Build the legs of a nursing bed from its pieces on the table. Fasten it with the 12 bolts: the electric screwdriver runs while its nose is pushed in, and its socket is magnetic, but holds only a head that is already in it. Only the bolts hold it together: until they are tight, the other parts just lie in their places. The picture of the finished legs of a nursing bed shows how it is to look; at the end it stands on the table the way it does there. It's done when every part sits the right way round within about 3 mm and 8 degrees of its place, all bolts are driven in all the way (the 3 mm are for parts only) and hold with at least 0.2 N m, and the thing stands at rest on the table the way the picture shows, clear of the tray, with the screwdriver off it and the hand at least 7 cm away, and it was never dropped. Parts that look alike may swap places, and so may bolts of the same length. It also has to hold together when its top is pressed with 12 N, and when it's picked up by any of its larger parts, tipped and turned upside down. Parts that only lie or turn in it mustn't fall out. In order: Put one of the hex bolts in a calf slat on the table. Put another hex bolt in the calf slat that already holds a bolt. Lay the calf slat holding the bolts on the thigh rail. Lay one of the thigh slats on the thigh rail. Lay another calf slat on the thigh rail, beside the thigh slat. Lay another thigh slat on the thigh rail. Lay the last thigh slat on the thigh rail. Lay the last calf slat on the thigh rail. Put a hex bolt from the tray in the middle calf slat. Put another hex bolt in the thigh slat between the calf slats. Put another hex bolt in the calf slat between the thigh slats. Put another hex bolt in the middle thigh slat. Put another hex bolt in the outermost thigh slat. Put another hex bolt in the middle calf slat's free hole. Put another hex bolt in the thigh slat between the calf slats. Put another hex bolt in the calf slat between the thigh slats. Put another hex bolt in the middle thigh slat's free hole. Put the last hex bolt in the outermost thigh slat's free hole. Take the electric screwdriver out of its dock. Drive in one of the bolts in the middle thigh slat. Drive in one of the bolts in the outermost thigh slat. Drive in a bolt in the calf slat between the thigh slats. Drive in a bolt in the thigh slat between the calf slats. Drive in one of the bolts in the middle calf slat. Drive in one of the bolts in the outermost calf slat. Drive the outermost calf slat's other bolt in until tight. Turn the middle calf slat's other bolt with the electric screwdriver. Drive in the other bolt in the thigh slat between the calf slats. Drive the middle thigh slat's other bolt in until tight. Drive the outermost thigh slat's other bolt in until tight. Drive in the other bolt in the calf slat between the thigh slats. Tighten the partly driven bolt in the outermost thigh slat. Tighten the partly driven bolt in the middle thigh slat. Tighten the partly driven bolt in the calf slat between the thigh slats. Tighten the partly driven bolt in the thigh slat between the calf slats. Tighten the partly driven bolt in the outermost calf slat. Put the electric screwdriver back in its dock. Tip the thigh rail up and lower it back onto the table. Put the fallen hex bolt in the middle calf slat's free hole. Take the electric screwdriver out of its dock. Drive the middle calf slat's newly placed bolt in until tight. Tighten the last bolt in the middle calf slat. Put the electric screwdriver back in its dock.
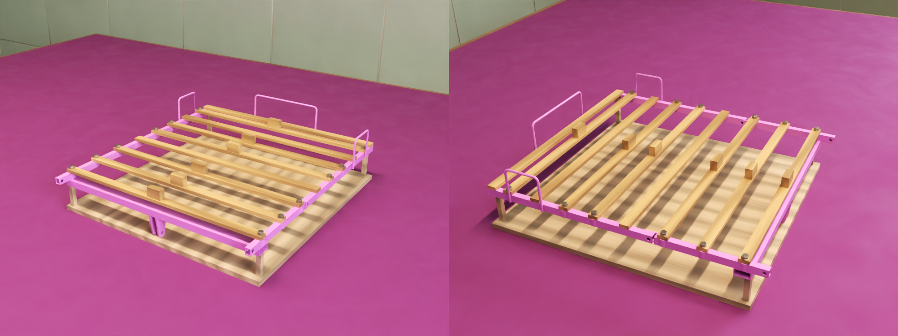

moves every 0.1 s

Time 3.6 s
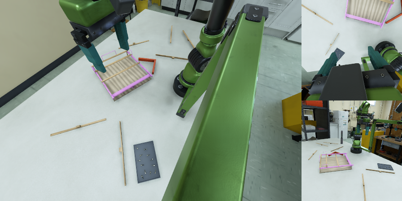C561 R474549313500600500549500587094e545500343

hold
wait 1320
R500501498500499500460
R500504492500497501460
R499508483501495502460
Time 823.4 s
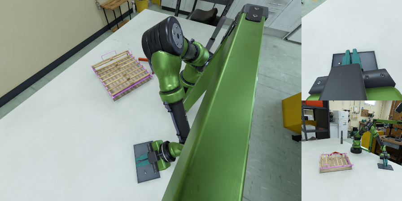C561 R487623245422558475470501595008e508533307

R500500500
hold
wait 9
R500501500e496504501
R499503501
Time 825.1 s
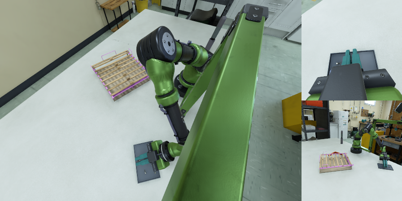C561 R487626246422557476471500596008e504537307

R501503499e492510502
hold
R500501499e494507502
R500501499e492509502
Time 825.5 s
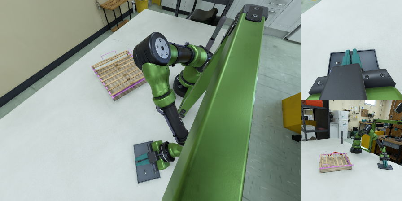C561 R487627245422557476471500596008e501541307

R500502500e493509502
R500502500e494508502
hold
hold
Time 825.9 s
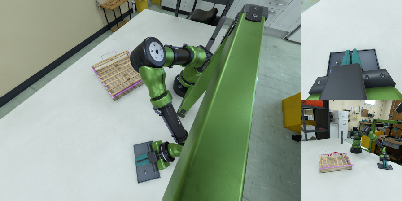C561 R487627245422557476471500596008e499544308

hold
R500500500500500500497
hold
hold
R500500500500500500505
R500500500500500500505
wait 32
R500500500500500500492
R499496500e497501503
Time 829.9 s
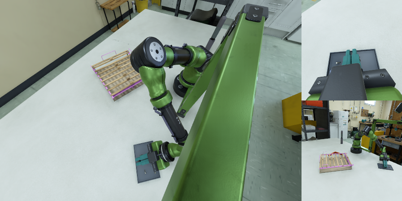C561 R487627245422557476471500596006e499544308

R498490499501499501500e496501506
R491480497502497506500e494500510
R481470493503494512500
R470464490504490518500e497492512
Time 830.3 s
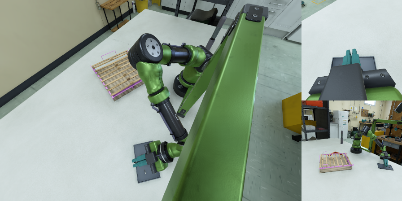C561 R484621244419553475468497595006e497543312

R462461488504487523500
R459462487505486525500
R461465487506486526500
R467470488507487526500e497498508
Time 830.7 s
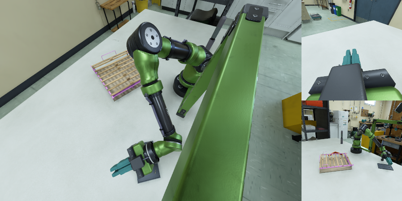C561 R466604238411523460455474585006e496540317

R473476491508488526500
R477479493509488526500
R479480492510488527500
R483481493511489527500
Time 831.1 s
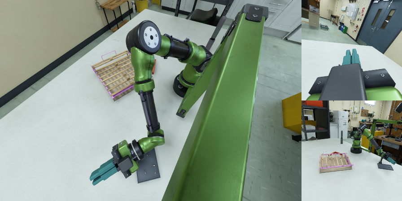C561 R456594235416495445456446572006e496539318

R488484495511489527500
R491486497511490527500
R492488498512491527500
R495489499512492527500
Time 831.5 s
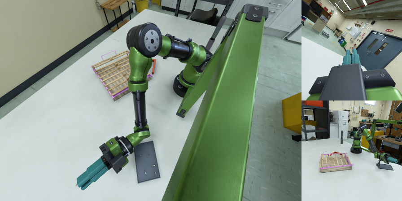C561 R451588233432475431474421555006e496539318

R497490501511492527500
R499492503510493527500
R501494504511493528500
R502496504513493526500e501497502
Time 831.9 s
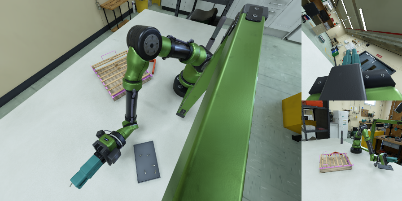C561 R450585234450464421500409542006e496540317

R502497504516493524500e502491507
R501498507517494523500
R502499509517494522500e506487506
R503499511516494523500e504488509
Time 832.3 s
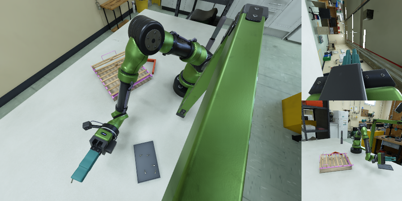C561 R451584237473471408534408519006e498535319

R502499513515493524500
R502501516517492524500
R502502518519491523500e510485506
R501503523519491523500
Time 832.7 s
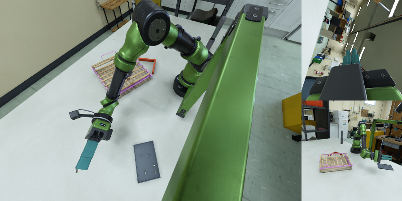C561 R452584244492489401564423503006e501530322

R500504527519490523500
R501506530519490523500
R500507534519489523500e509487508
R498509538519488522500e506489513
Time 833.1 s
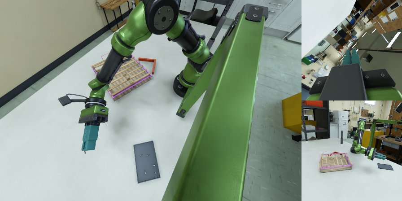C561 R452586257506516401586449497006e505524325

R494510543520488521500
R493513548521487520500
R493516552522486520500
R493517554521487519500
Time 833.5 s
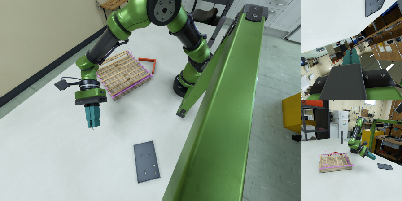C561 R449592277513548413598478503006e507521328

R494517554521487517500
R494519554520487514500
R495520554519488511500
R496521552517489509500
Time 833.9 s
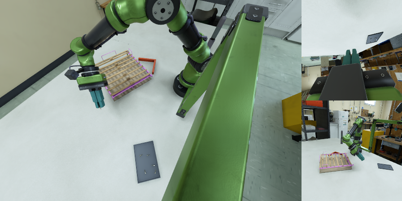C561 R447598297514571431599496516006e507521329

R496520549516490508500
R495520549516490508500
R494520549516490508500
R496520540512492507500e495508494
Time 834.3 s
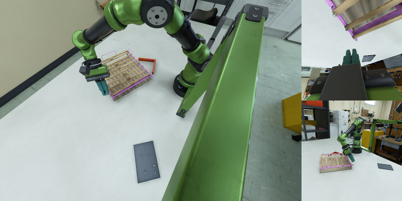C561 R444608322513588455594503533006e504523328

R498520526508495505500
R499516512504497503500
R500511504502499501500
R500507501
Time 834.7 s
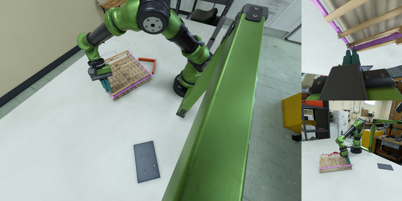C561 R444614329511592462592505538006e503526326

hold
hold
hold
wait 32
R501500499
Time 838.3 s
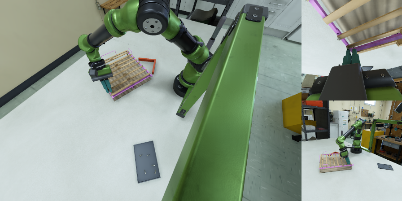C561 R444615329511592463592505538006e502526326

R502500498e501497504
R502500496499500500500
R502501495499500499500
R502502495499499499500
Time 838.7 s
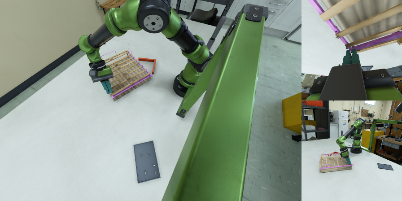C561 R445616327511592462593504538006e503525327

R502502495
hold
R501501498
R500502500
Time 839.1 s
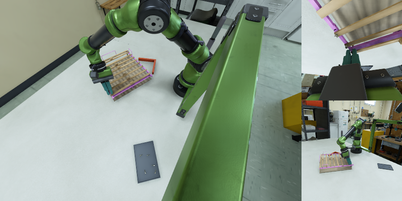C561 R445616326512591461592504538006e503526327

R500502500
hold
R500501500
hold
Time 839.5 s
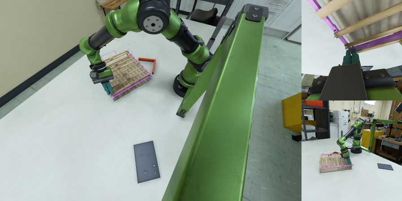C561 R445617326512591461592504539006e503526327

hold
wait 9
R500500500500500500514
R500500500500500500505
hold
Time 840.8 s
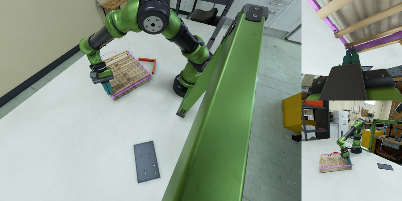C561 R445617326512591461592504538006e503526327

hold
hold
hold
hold
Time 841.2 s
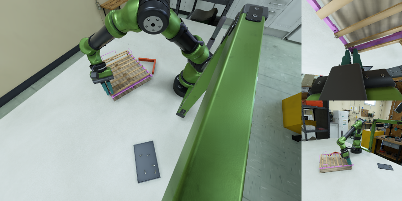C561 R445617326512591461592504538011e503526327

hold
hold
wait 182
R501496498499501499500
R504491495498501498500
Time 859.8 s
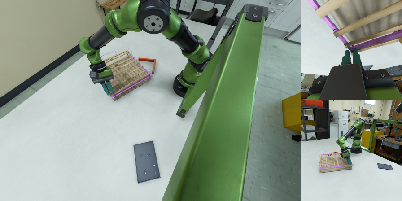C561 R446616326512591460593504538011e503526327

R511483487494502493500
R521477477490504487500
R529474469486506482500
R536473464483507478500
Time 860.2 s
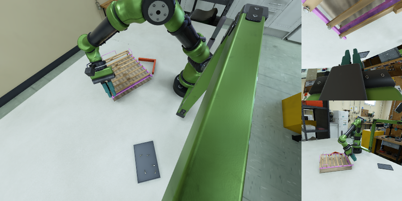C561 R455606315527579445594490532011e505522330

R540472463482508476500
R541471464482508476500
R542470466481508476500
R542468468481508475500
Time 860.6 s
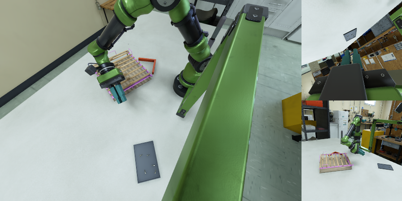C561 R473594300541550424590466527011e509517336

R542467472481508474500
R542467475481508474500
R542467479481508474500
R540467483481507474500
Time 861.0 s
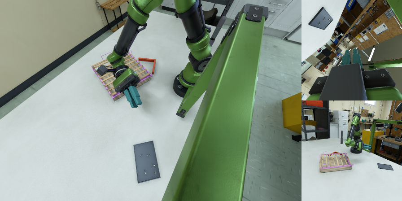C561 R491580290543511410576442529011e514513341

R531471485481507475500
R519477485479506476500
R504485484477505478500
R491492484477504479500
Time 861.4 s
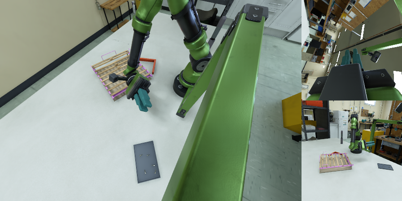C561 R497571283532469411556430544011e509516346

R483497483478504478500
R480499483479505476500
R480499483482505474500e468542507
R479500483486504472500
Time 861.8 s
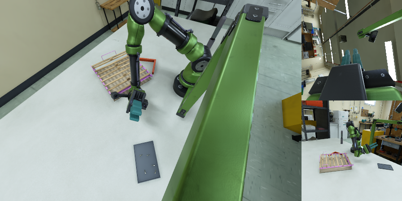C561 R489570276509437423534429562011e493533350

R479502481489504470500
R478504480492504469500
R478506480495504469500
R479507480499504469500
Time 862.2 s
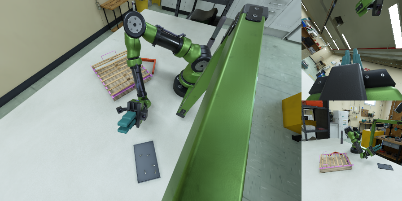C561 R480572268479431430508428569011e486546351

R480508478503504469500
R481509477506504469500
R482510477509504469500
R483512478512504470500e515469490
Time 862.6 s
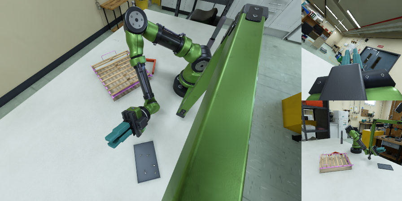C561 R472575259448453429479426564011e487544350

R486513479513505472500
R491513480514507474500
R499516484510511475500
R507520488506516475500
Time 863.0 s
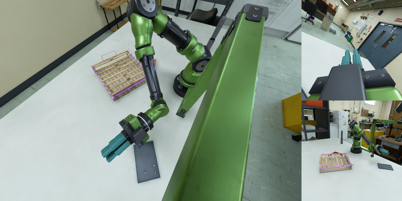C561 R469582250426494433454431556011e494532344

R513524491502520476500
R516525492500521477500
R519527493498522477500
R520528495497523477500
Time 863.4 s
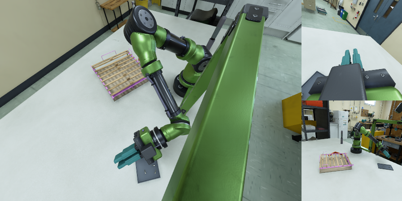C561 R475591247413518454452446569011e493537329

R522528496496523477500
R523526496495522478500
R524525496493522478500
R524525497492523478500
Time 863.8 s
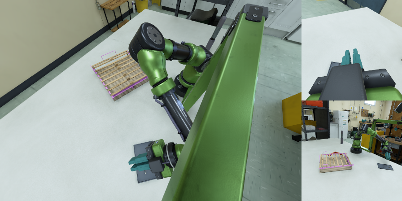C561 R486603244414548483466469589011e498540314

R525525497491523479500
R525525496490522479500e504512482
R525525495489522480500e497520487
R525525495488522481500
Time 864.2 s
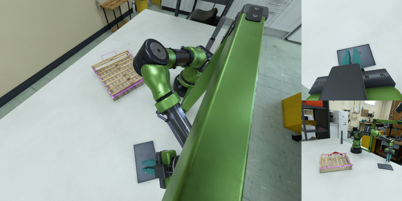C561 R495613243428569499487488598011e501544306

R522524496489518485500
R516523496491514488500e497513495
R509518498495508493500
R504513499498503497500e494514499
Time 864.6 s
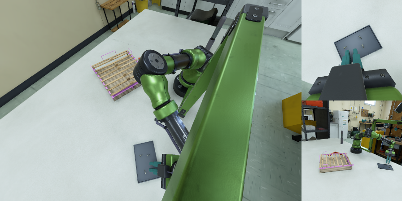C561 R502623241441581504508501600011e500549303

R501507500499501499500
hold
R500500500
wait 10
R500501500
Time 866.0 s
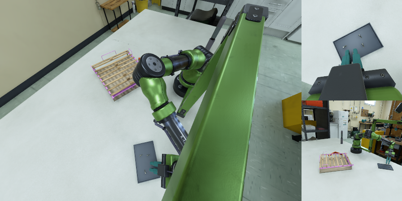C561 R503624241442581504509502600011e499551303

R499503500
R499505501501500500500
R499506501e497510498
R499507501501499501500
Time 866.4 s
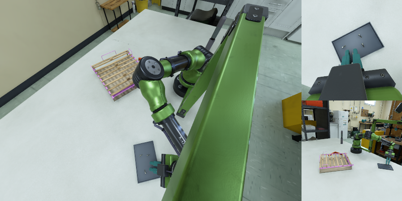C561 R502626241442581505509501600011e499553302

R499506501e496512499
R500505501501500500500
R500503500
R500502500
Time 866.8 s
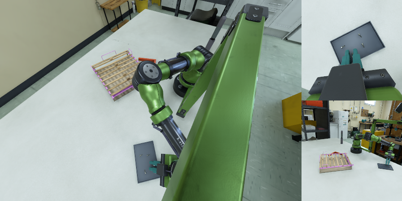C561 R502628242442581505509500600011e498557302

R500502500
hold
hold
R500500500500500500497
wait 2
